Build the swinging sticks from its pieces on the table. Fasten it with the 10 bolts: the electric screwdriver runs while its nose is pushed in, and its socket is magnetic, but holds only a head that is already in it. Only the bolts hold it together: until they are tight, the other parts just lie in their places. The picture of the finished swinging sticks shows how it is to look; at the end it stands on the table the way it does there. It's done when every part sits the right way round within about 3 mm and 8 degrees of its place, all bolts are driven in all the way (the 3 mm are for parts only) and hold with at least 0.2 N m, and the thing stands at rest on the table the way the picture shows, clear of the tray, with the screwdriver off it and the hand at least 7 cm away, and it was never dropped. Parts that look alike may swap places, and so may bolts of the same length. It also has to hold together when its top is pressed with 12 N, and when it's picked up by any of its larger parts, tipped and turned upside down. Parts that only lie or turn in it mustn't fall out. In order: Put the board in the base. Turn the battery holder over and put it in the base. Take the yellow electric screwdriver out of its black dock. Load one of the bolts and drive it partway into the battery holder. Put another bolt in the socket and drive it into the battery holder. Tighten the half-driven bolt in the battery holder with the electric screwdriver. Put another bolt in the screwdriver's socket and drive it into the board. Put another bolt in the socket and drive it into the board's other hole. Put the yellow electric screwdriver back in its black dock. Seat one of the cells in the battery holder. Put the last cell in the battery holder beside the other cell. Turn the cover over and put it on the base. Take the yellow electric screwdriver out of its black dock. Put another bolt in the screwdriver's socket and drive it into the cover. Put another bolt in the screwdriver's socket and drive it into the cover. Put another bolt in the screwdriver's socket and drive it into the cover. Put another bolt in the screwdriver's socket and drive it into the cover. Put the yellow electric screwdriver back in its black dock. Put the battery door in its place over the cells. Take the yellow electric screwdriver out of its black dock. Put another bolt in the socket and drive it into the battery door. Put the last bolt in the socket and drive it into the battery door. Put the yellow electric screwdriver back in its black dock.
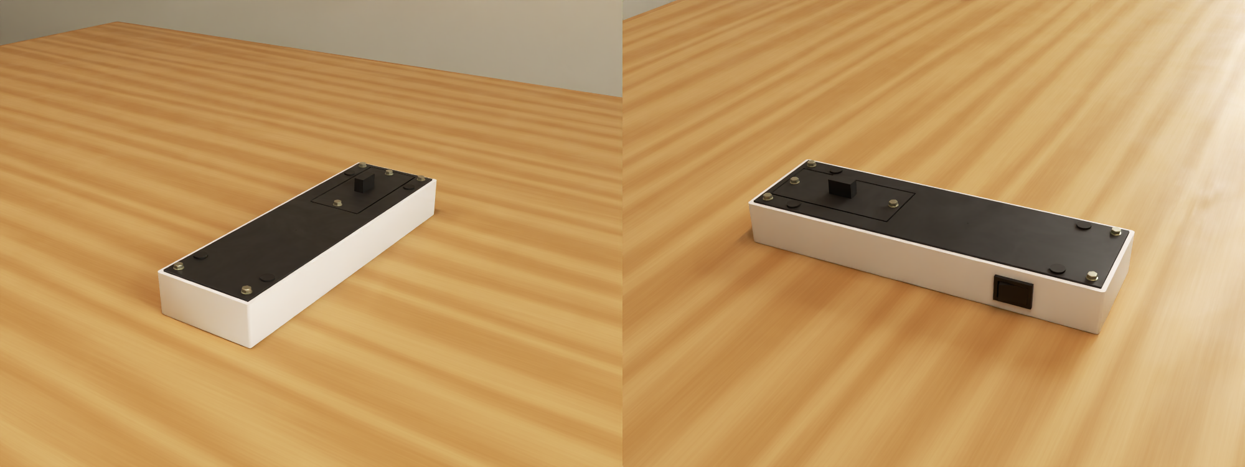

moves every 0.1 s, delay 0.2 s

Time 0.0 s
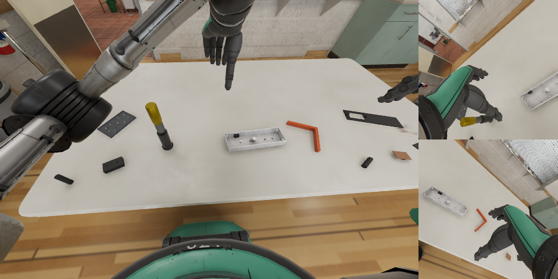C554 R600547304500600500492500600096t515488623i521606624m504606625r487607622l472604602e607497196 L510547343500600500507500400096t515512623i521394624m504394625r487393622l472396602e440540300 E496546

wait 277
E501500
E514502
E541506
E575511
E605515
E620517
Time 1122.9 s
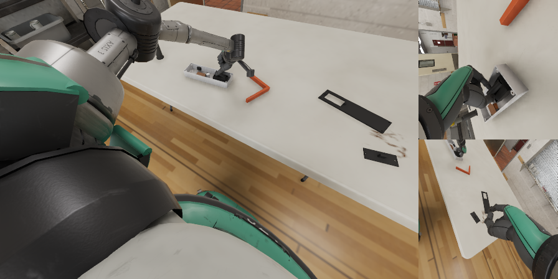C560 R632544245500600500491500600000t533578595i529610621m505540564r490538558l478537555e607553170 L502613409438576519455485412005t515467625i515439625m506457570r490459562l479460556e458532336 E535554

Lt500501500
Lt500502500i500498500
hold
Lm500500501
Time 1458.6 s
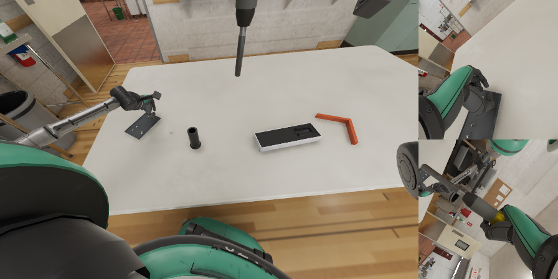C555 R502496329442511581419507441000t536565602i519535571m506534571r491531566l478530563e586551270 L424616374503600508516507402004t517467606i518439608m506457574r490460566l479461560e383555274 E520546

hold
hold
hold
hold
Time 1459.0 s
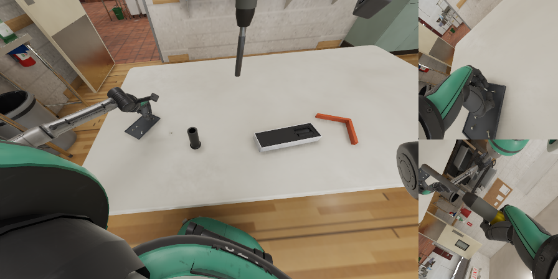C555 R502496329442511581419507441000t536565602i519535571m506534571r491531566l478530563e586551270 L420619372500600503519503402004t517467606i518439608m506457574r490460566l479461560e383553273 E520546

hold
hold
hold
Rt498508495
hold
hold
hold
hold
hold
hold
Ri502510487
hold
hold
hold
hold
hold
hold
hold
hold
hold
Rm499510485
hold
hold
hold
Rm499511486
hold
hold
hold
Rt497507495
hold
hold
hold
Rt498507496m500511486
hold
hold
hold
Ri501509486
hold
hold
hold
hold
hold
hold
hold
Rm499511487
hold
hold
Rl501509481
hold
hold
hold
Rl500508481
hold
hold
Rt497508496i502510487
Rm500511486l500508482
hold
hold
Rl499508482
hold
hold
Rt497508494
hold
hold
hold
hold
hold
Rt498508496
hold
Rl500508482
hold
hold
hold
hold
Rm499511486
Ri501509486
hold
hold
hold
Rt497508494
hold
hold
hold
hold
hold
hold
hold
Rt498507496m500511486
hold
hold
hold
hold
Rr498511485
hold
Ri502509486
hold
hold
hold
hold
hold
hold
hold
hold
hold
Rr499512485l501509481
hold
Rm499511486
hold
Rl500508481
hold
hold
Rt497507496i501510487
Rl500508482
hold
hold
Rl499508482
hold
hold
hold
hold
hold
hold
Ri502509486
Rm500511486
Rl500508482
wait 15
Rt498507496
hold
L502498498500501500500
L505497496501502500500
L512495493501505500500
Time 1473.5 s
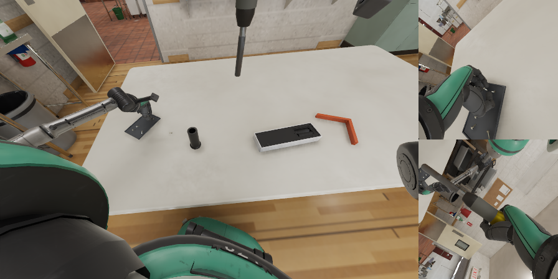C555 R502496329442511581419507441000t536565602i520535571m506534571r491531566l478530563e586551270 L420618372500600503519503402004t517467606i518439608m506457574r490460566l479461560e383554274 E520546

L520493488501507501500
L527493482501510501500
L532496477501511501500e495486498
L534500472500512500500
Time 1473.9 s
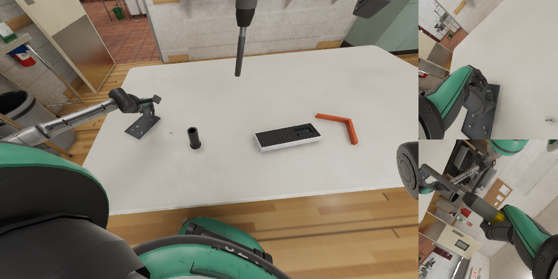C555 R502496329442511581419507441000t537565602i520535571m506534571r491531566l478530563e586551270 L426616369499600505511505401004t517467606i518439608m506457574r490460566l479461560e382551273 E520546

L533504470500512500500i500501500
Rm499511486 L529507469499512499500t500499499i500502499
L525507473499510499500t501496498i501504498m500500499r500500499l500500498
Rl501509481 L518506479498507499500t501493497i501507497m500500497r500500497l501500497
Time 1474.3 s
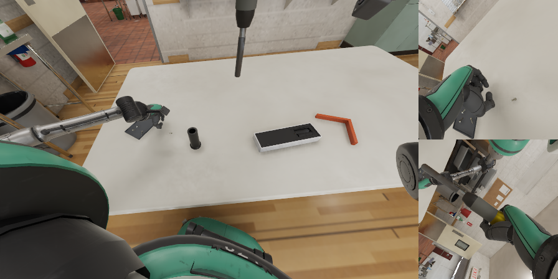C555 R502497329442511581419507441000t537565602i520535571m506534571r491531566l478530563e586551270 L440617358499600506494506400004t517467606i518439608m506457574r490460566l479461560e380547272 E520546

L511505485498505499500t501493497i501506497m500500497
L506502492m500500497r500500497l501500497
L502500497t499504503i499495503m500500502r500500502l500500502
Rl500508481 Li499495503m500500502r500500502l500500502
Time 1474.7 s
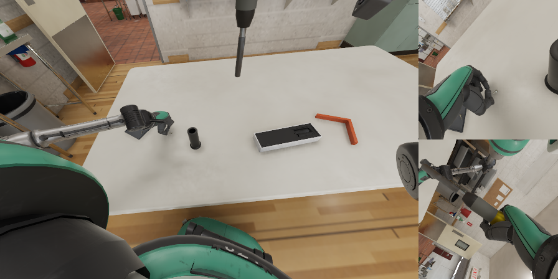C555 R502497329442511581419507441000t537565602i520535571m505534571r491531566l479530563e586551270 L446619350501600504486504401000t518461603i519445605m506457571r490460563l479461557e379545272 E520546

hold
Lm500500502r500500502l500500501
hold
Rl500508482
hold
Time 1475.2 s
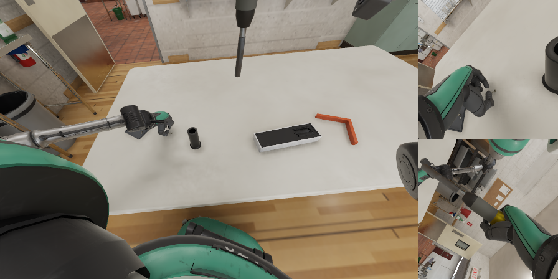C555 R502497329442511581419507441000t537565602i520535571m505534571r491531566l479530563e586551270 L446620350501600503485503401001t517465606i518441608m506457574r490460566l479461559e379545272 E520546

Ri501510487
Rl499508482
hold
Rt497507495
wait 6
Rl500508482
Rt498507497i502509487
hold
Rm500511486
hold
hold
hold
hold
Rt497508495
hold
hold
Rt497508494
hold
hold
Rt498507495
hold
Rt498507496
hold
hold
hold
hold
hold
Rl501509481
hold
hold
hold
Rl500508481
L500501499
Rt497507496 L500503499500501500500
L500506500500502500500
Ri501509486l500508482 L500510500500502500500
L500511500501502500500
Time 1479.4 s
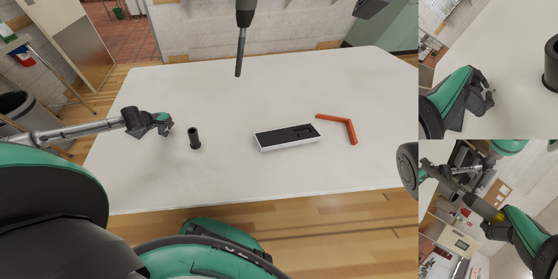C555 R502497329442511581419507441000t536565602i520535571m506534571r491531566l479530563e586551270 L446620349501600503484503401001t517465606i518441608m506457574r490460566l479461559e379545271 E520546

Rl499508482 L500508500
L500504500
hold
hold
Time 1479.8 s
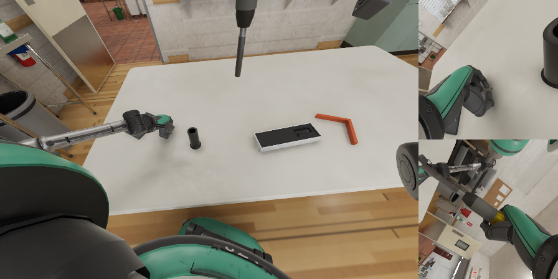C555 R502497329442511581419507441000t536565602i519535571m506534571r491531566l478530563e586551270 L446624350501600504482504402001t517465606i518441608m506457574r490460566l479461559e380549270 E520546

Rm499510485
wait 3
L500500500
Rm499511486 L500501500
L500502500
Rl500509482 L500502500
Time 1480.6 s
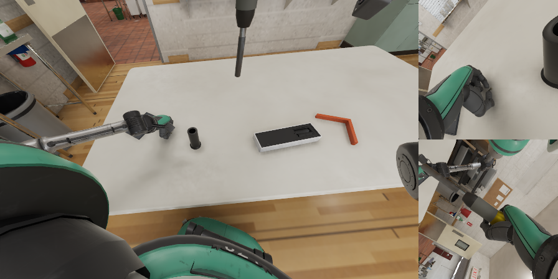C555 R502497329442511581419507441000t536565602i519535571m505534570r491531566l478530563e586551270 L446625350501600504482504402001t517465606i518441608m506457574r490460566l479461559e380550270 E520546

Ri502510487 L500499500
hold
Rm500511486
hold
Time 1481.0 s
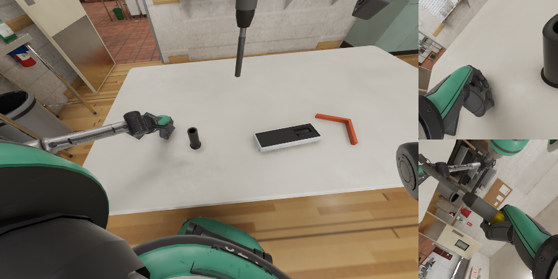C555 R502497329442511581419507441000t536565602i519535571m505534570r491531566l478530563e586551270 L446625350501600504482504402001t517465606i518441608m506457574r490460566l479461559e380550270 E520546

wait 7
Lt500499500i500501500
Lt500495500i500505500
hold
Li500505500
Lt500497500i500505500
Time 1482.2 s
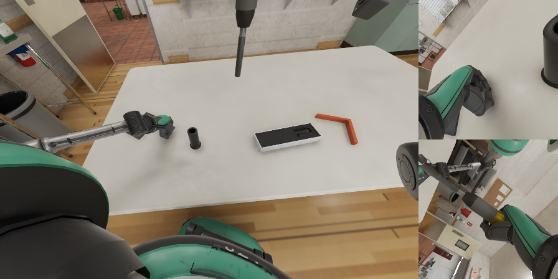C555 R502497329442511581419507441000t536565602i520535571m506534570r491531566l478530563e586551270 L446625350501600504482504402000t517462606i518444608m506457574r490460566l479461559e380550270 E520546

hold
Rt498507496 Lt500501499i500501499
Rm499511487 Lt500500498i500501498m500499499r500500499l500500499
Lm500500498r500500498
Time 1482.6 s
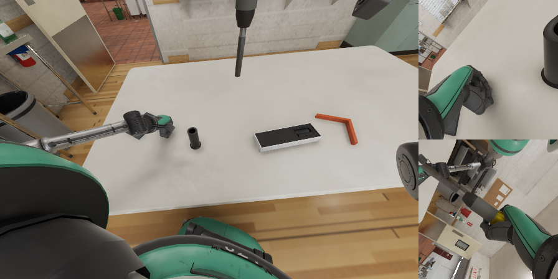C555 R502497329442511581419507441000t536565602i520535571m506534570r491531566l478530563e586551270 L446625350501600504482504402000t517460607i519447609m506457574r490460566l479461559e380550270 E520546

Lt500498499i500502499m500500497r500500497l500499498
Li500502500
Ri502509486 Lr500499498
L500497499m500500499l500500499
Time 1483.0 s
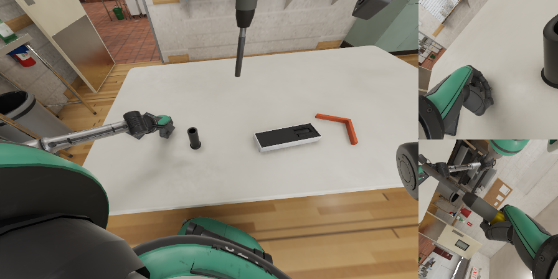C555 R502497329442511581419507441000t537565602i520535571m505534571r491531566l478530563e586551270 L446625350501600504482504402000t517461606i519447607m507457572r490460564l479461558e380550270 E520546

L500494499
L499489500
Rm500511486 L500487500
L500489500
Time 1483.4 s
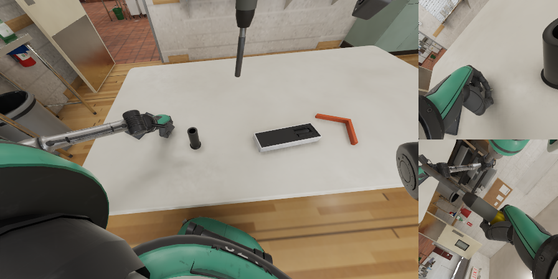C555 R502497329442511581419507441000t537565602i520535571m505534571r491531566l478530563e586551270 L446623350501600504482504402000t517461606i519448608m507457571r490459562l479460557e380549270 E520546

L501493499
hold
L500498500
Lt501498500
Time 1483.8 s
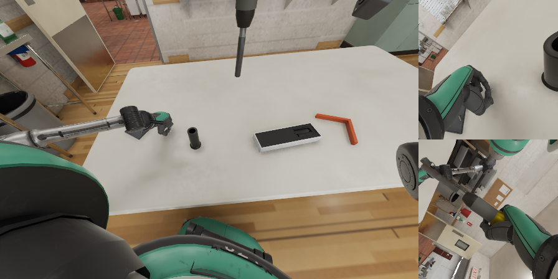C555 R502497329442511581419507441000t537565602i520535571m506534571r491531566l478530563e586551270 L446620350501600504482504402000t517461606i519448608m507457571r490459562l479460556e379544272 E520546

hold
hold
hold
Ri501509486
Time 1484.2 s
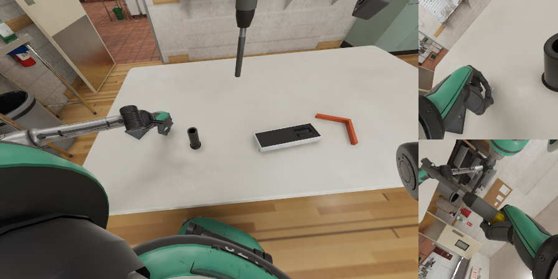C555 R502497329442511581419507441000t537565602i520535571m506534571r491531566l478530563e586551270 L446620350501600504482504402000t518460606i519448608m507457571r490459562l479460556e379544272 E520546

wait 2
L501497500
Rl499508482 L502493501
L506487505500501500500
L512482509500502500500
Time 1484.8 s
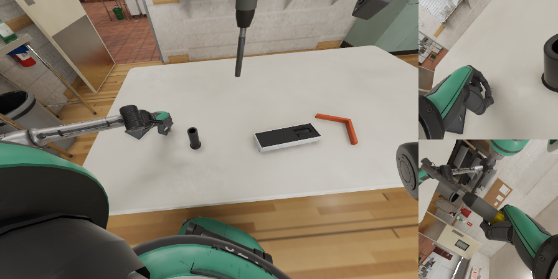C555 R502497329442511581419507441000t537565602i520535571m506534571r491531566l478530563e586551270 L447619350501600504482504402000t518460607i519448608m507457571r490459562l479460556e379543272 E520546

L521477516500504499500
L528475520500505498500
L534473523500506496500
Rl500508482 L538473523500507495500
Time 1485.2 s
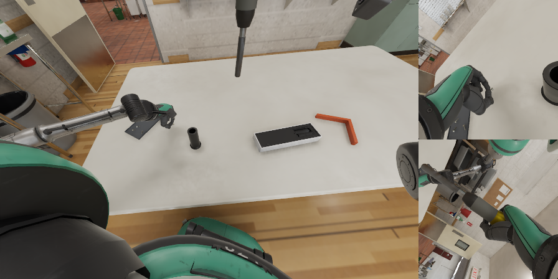C555 R502497329442511581419507441000t537565602i520535571m506534571r491531566l478530563e586551270 L453611355502600504478504402000t518460607i519448608m507457571r490459562l479460556e381548273 E520546

L539472521499507493500
L539471518499506492500
L537471514499506490500
L536472510498506487500
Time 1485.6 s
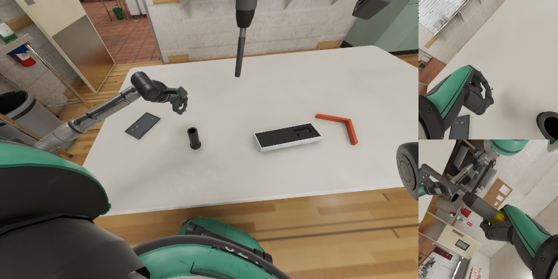C555 R502497329442511581419507441000t537565602i520535571m506534571r491531566l478530563e586551270 L466602363508600502471505405000t518460607i519448608m507457571r490459562l479460556e391562281 E520546

L534473506497506485500
Rm499511486 L532474502497506484500
Ri502510487 L528477497496506483500
L525480493496505482500
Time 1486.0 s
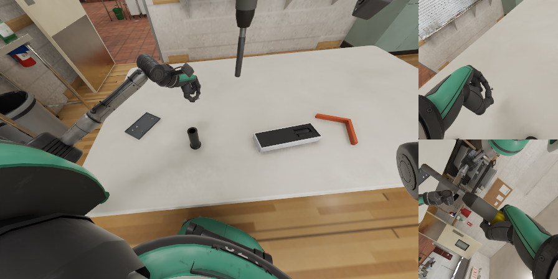C555 R502497329442511581419507441000t537565602i520535571m506534571r491531566l478530563e586551270 L483589367527596497463508407000t518460607i519448608m507457571r490459562l479460556e400568289 E520546

L522482490495504482500
Rt497507495 L520484487494504482500
L518486485493504482500
L517487484493503482500
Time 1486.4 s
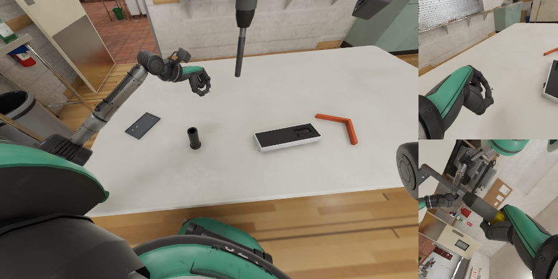C555 R502497329442511581419507441000t537565602i520535571m505534571r491531566l478530563e586551270 L494581364549587489459511410000t518460607i519448608m507457571r490459562l479460556e404571290 E520546

L515489482492503482500
L513490481492503482500
L511491480492502482500
Rl500509481 L510492479491502483500
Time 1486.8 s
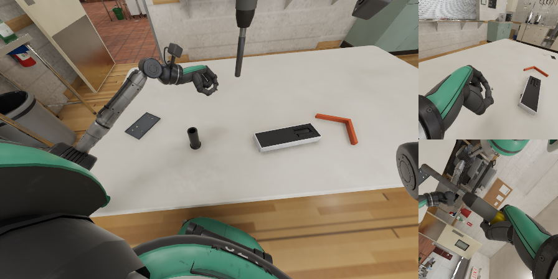C555 R502497329442511581419507441000t536566601i520535571m505534571r491531566l478530563e586551270 L501576357568570478458513410000t518460607i519448608m507457571r490459562l479460556e406575287 E520546

Rt497506497 L510493477491502483500
L509494477491502483500
L508494476491502483500
L507495475490502483500
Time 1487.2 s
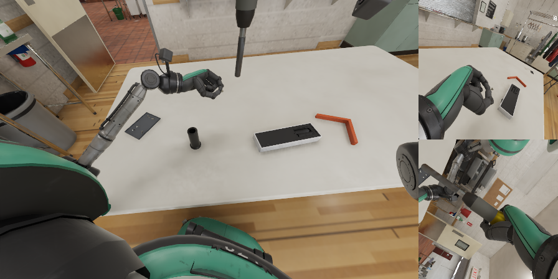C555 R502497329442511581420507441000t536565601i520535571m505534571r491531566l478530563e586551270 L506572348582549469459512410000t518460607i519448608m507457571r490459562l479460556e407581280 E520546

L507496474490502483500
Rm500511486 L507496473490502483500
L507496472489502484500
L506496472489501484500
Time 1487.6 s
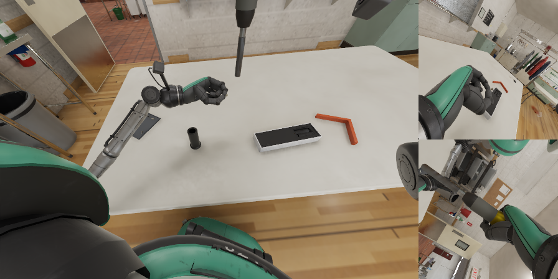C555 R502497329442511581420507441000t536565602i520535571m505534571r491531566l478530563e586551270 L509569338589524462459510409000t518460607i519448608m507457571r490459562l479460556e409588271 E520546

Rt498507496 L505497471489501484500
Ri501509486 L505498471489501483500
L504498472489502485500
L504499475490501487500
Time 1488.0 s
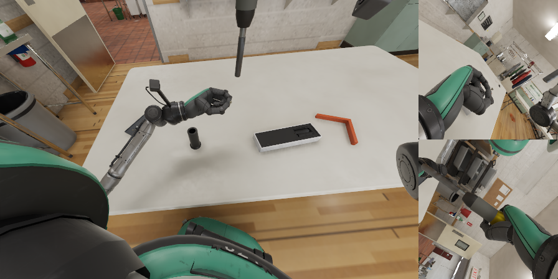C555 R502497329442511581420507441000t536565602i520535571m506534571r491531566l478530563e586551270 L511567328591501460460506409000t518460607i519448608m507457571r490459562l479460556e413594258 E520546

L503498481492501490500
L502499487495501492500
L501499493498501496500t499499499
hold
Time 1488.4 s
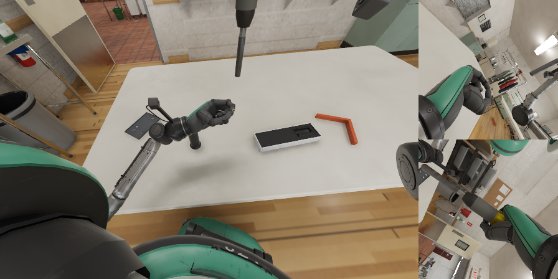C555 R502497329442511581419507441000t536565602i519535571m506534571r491531566l478530563e586551270 L513565318589477460459500409000t518460607i519448608m507457571r490459562l479460556e418598245 E520546

hold
hold
hold
hold
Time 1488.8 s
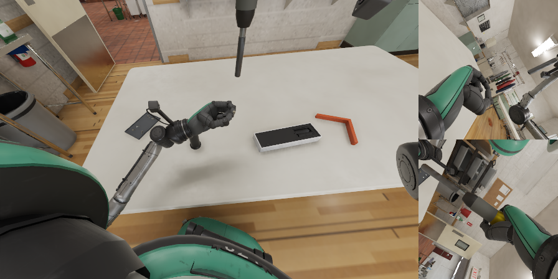C555 R502497329442511581419507441000t536565602i519535571m506534571r491531566l478530563e586551270 L513565316588474460458500409000t517460606i519448608m507457571r490459562l479460556e419598243 E520546

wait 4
Rl500508482
hold
Lt501499499
hold
hold
Rt497507496
hold
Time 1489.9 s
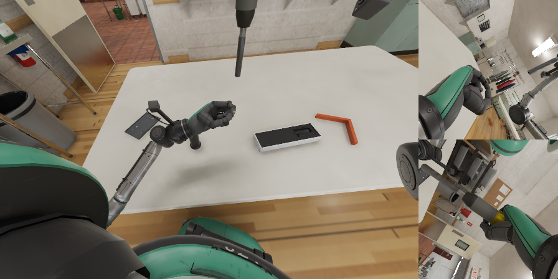C555 R502497329442511581419507441000t536565602i519535571m506534571r491531566l478530563e586551270 L513565317588475460458500409000t518460606i519448608m507457571r490459562l479460556e419598243 E520546

Ri502510487
hold
hold
hold
hold
Rm499510486l499508482
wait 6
Rl500508482
hold
hold
R500500500
R500504499499499499500 L500499499500500498500
R499510499499497500500 L500500499500500496500
R499520498500495500500 L501500499500500493500
R498529499500493500500 L501500500500500491500
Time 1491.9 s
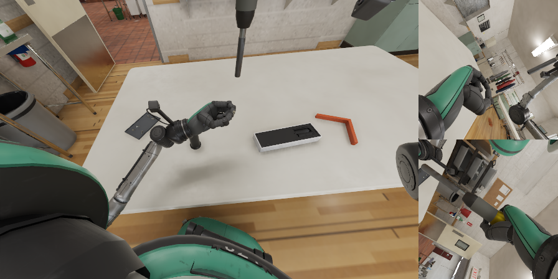C555 R502497329442511581420507441000t536565602i520535571m505534570r491531566l478530563e586552270 L513565317588474460458501409000t518460606i519448608m507457571r490459562l479460556e419598242 E520546

R498536499500492499500 L501500500500500490500
R497538498499491500500 L501500500501500489500e515504495
R497533498499493500500t498507495 L501500499501500491500
R498525499499495500500 L501500500500500494500e503501501
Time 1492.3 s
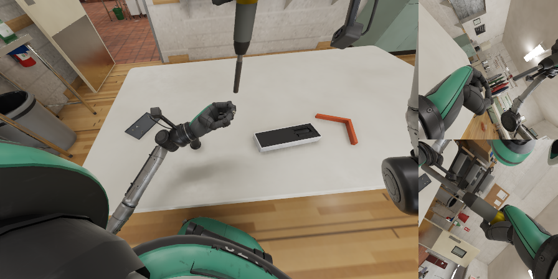C555 R502506329436510576424507435000t536565602i520535571m505534570r491531566l478530563e584560267 L513565316585466460459505409000t518460606i519448608m507457571r490459562l479460556e426600239 E520546

R499515499 L500500500500500497500
R500509499
L500499499
Ri501509486 L500499499
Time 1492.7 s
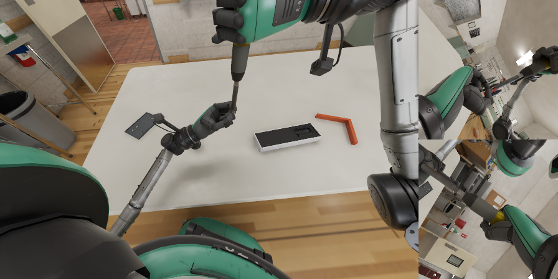C555 R500519328429510570430506429000t536566601i520535571m505534570r491531566l478530563e583567263 L513565316581457460460510409000t518460606i519448608m507457571r490459562l479460556e428601239 E520546

Rm500511486
Rl501509481
Rt498507497
hold
R500499499500500499500
hold
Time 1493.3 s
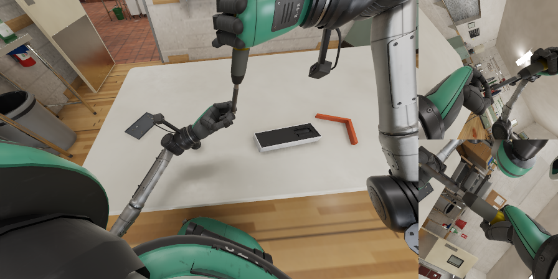C555 R501520328429510570430506429000t537565602i519535571m506534570r491531566l479530563e583568263 L513565316580456460460510409000t518460606i519448608m507457571r490459562l479460556e429601239 E520546

Rl500508481
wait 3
Rt497508495l500508482
Ri502509486 Lt500499500
hold
Rt497508494
Rl499508482
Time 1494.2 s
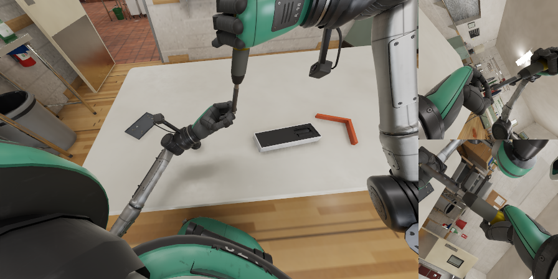C555 R501520328429510570430507429000t537565603i520535571m506534570r491531566l479530563e583567263 L513565316580457460460510409000t518460606i519448608m507457571r490459562l479460556e429601239 E520546

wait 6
Rt497507496l500509482
hold
hold
Rt498506496
hold
R500499500
hold
R501499500499500500500
R501500500
hold
R500501499t497506497
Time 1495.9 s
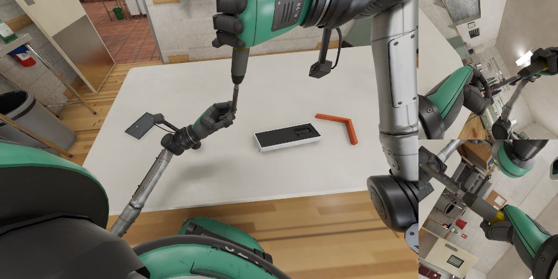C555 R501520328429510570430507429000t536565601i520535571m506534570r491531566l478530563e583567263 L513565316580456460460510409000t518460606i519448608m507457570r490459562l479460556e429601239 E520546

hold
hold
R500500500i501510487
hold
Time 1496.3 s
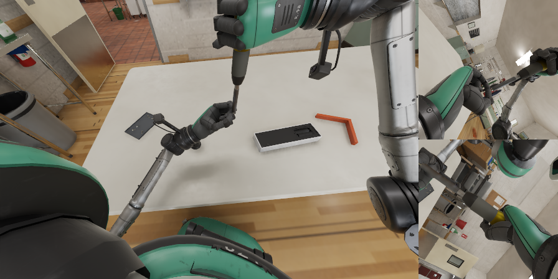C555 R501521328429510570430506429000t536565602i520535571m506534570r491531566l478530563e583568263 L513565316580457460460510409000t518461606i519448608m507457570r490459562l479460556e429601239 E520546

hold
R500500499
hold
R500500499
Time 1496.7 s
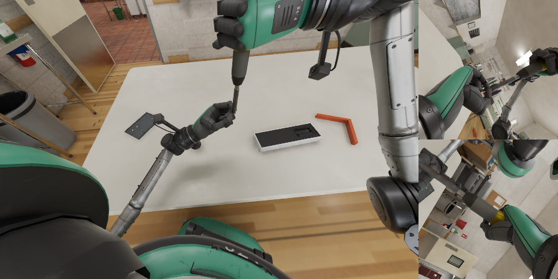C555 R501521328429511570430507429000t536565602i519535571m506534570r491531566l478530563e583568263 L513565316580456460460510409000t518461606i519448608m507457570r490459562l479460556e429601239 E520546

R500500499
Rm499511486
hold
Rt498507496i502509487
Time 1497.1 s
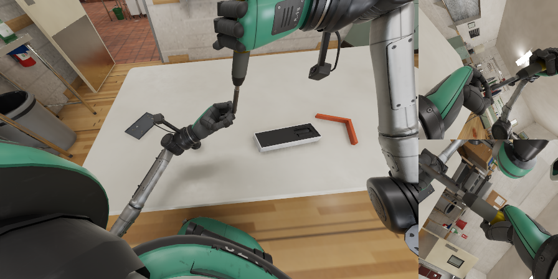C555 R501521328429511570430507428000t536565602i519535571m506534570r491531566l478530563e583568262 L513565316580457460460510409000t518461607i519448608m507457570r490459562l479460556e429601239 E520546

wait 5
Lr500500501l500500501
Lm500500501
hold
Rm500511486
hold
hold
R500498500
R500496500
R500493500 Lr500500501
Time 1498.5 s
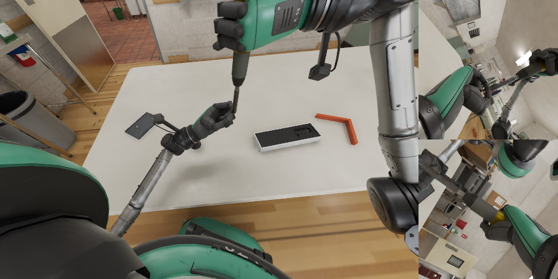C555 R501521328429511570430507428000t536565602i520535571m506534570r491531566l478530563e583568262 L513565316580456460460510409000t518461607i519448608m507457571r490459563l479460557e429601239 E520546

R500490499
R499489499 Lm500500501
R499490499
R500493500r498512486
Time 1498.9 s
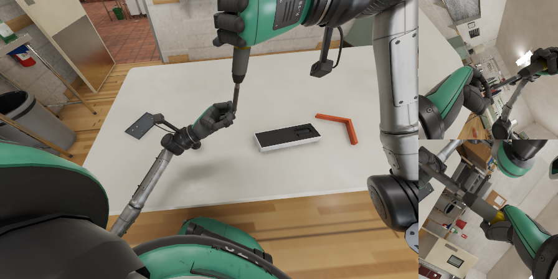C555 R501519328429511570430507429000t536565602i520535571m506534570r491531566l478530563e583567263 L513565316580456460460510409000t518461607i519448608m507457571r490459564l479460557e429601239 E520546

hold
hold
R500499499
hold
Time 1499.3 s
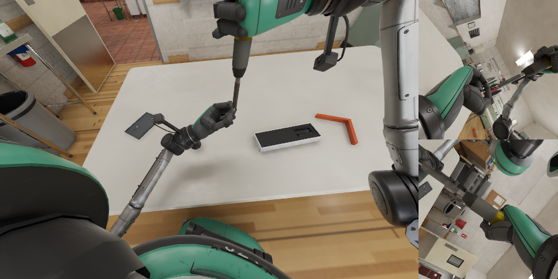C555 R501517328429511570430506429000t536565602i520535571m506534570r491531566l478530563e583565264 L513565316580456460460510409000t518460606i519448608m507457572r490459564l479460557e429601239 E520546

hold
Rr499512485
hold
hold
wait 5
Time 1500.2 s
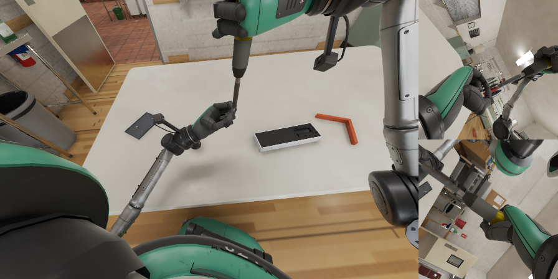C555 R501517328429511570430506429000t536565602i520535571m506534570r491531566l478530563e583566264 L513565316580456460460510409000t518460606i519448608m507457572r490459564l479460557e429601239 E520546

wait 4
Rt498508495
hold
hold
hold
Rr499511485
hold
hold
hold
